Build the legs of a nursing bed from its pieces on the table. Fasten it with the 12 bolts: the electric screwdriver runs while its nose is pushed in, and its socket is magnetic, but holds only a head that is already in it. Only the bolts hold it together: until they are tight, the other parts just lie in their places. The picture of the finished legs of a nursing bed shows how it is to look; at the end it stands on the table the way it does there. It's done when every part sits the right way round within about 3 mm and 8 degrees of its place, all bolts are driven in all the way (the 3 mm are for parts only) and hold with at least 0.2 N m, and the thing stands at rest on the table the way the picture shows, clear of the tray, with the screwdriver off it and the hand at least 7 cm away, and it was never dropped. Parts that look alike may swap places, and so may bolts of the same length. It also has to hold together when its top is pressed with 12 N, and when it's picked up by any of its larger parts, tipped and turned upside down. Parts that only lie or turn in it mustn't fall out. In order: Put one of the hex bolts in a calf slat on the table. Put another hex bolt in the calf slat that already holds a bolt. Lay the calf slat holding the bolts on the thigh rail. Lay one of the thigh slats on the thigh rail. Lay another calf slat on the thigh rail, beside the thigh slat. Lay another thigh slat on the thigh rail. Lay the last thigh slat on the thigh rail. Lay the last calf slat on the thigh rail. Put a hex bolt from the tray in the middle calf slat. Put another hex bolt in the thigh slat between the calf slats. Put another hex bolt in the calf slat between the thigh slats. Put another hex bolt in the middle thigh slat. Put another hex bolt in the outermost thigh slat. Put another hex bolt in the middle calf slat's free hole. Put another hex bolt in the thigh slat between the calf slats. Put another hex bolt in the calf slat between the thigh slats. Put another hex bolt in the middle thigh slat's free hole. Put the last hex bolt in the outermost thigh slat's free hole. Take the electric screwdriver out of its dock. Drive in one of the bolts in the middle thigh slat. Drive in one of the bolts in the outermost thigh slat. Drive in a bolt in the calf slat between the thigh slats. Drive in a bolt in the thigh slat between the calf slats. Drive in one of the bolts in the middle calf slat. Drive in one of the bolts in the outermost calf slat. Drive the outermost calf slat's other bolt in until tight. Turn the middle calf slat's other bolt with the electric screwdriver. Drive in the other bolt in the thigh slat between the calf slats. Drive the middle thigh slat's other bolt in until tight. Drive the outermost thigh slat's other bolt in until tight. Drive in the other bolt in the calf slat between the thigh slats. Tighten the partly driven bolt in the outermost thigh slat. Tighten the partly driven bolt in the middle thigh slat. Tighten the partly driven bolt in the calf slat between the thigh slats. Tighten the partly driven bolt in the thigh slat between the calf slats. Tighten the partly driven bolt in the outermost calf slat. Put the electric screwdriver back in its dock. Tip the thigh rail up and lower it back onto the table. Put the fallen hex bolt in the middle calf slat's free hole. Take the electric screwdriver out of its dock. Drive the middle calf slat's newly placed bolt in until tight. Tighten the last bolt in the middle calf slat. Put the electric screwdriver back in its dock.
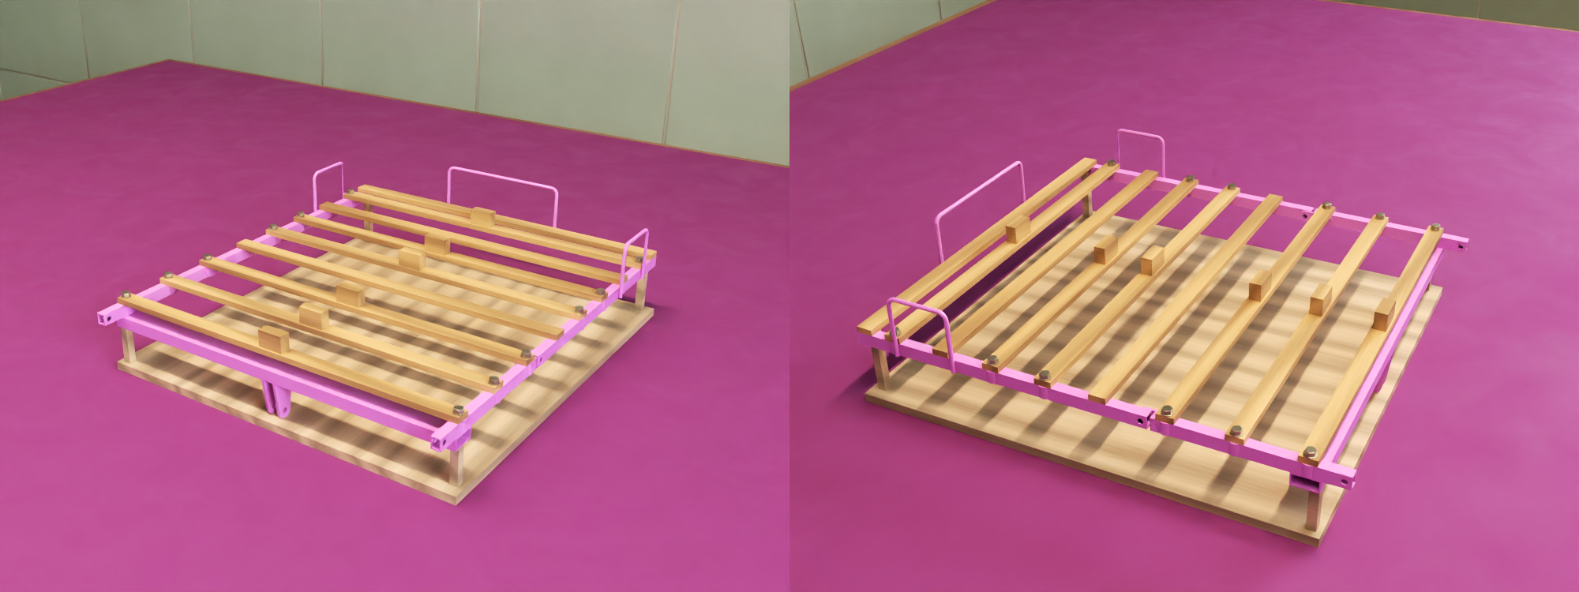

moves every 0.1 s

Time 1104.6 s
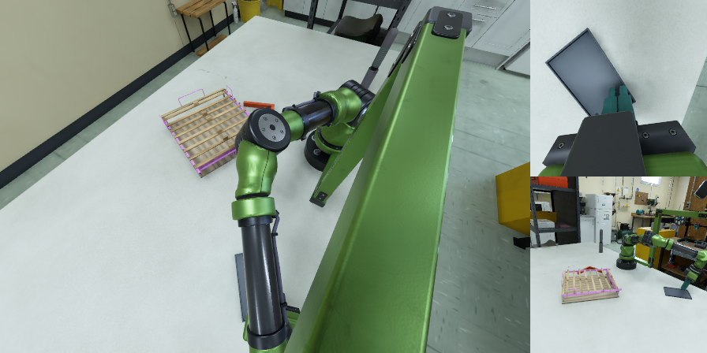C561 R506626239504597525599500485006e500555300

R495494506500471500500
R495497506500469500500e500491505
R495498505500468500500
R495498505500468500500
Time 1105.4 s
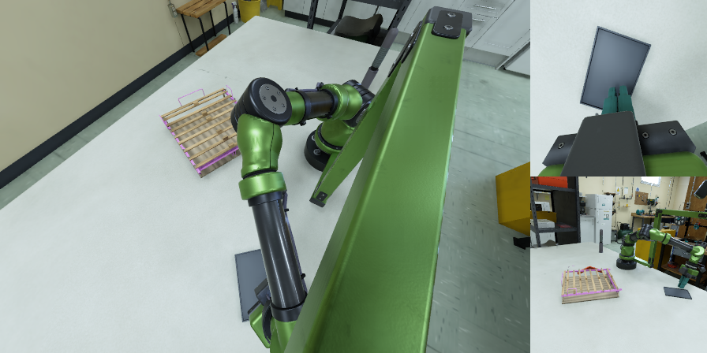C561 R502624243483597520576500565006e499547306

R496498504500470500500
R496498503500469500500e494494514
R497499503500468500500
R497500504500468500500
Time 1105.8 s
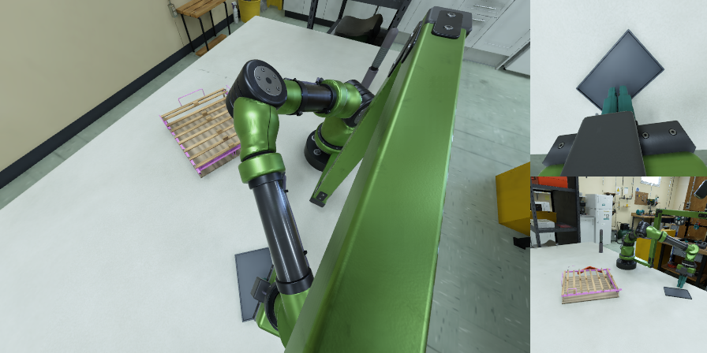C561 R500623244476597510540500592006e497544312

R497500504500468500500
R497500503500469500500e493497518
R498499503500469500500
R498500504500468500500
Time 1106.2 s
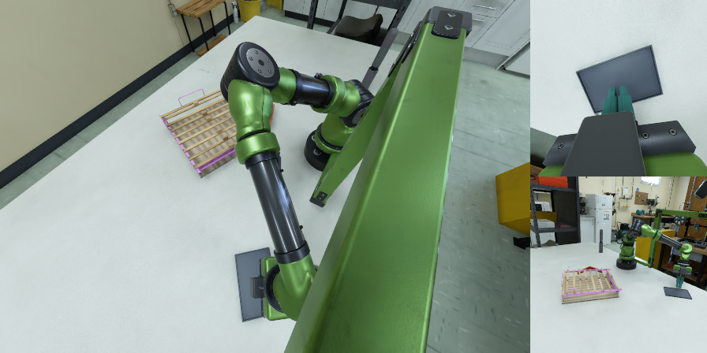C561 R499623246474597497488500599006e494542319

R498500504500468500500
R498500504500468500500e492502520
R499500504500468500500
R499500505500469500500
